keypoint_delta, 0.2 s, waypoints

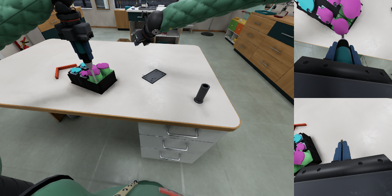R -61 239 695, -50 61 61, 77 -1 63, 2. L -268 213 461, 1 100 1, 99 -1 -10, 36. Base. Camera 428, 0 72 70, 100 0 0

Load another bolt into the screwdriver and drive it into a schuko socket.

R527504503461465487462466499 L501502501494501499505501498 B500500500
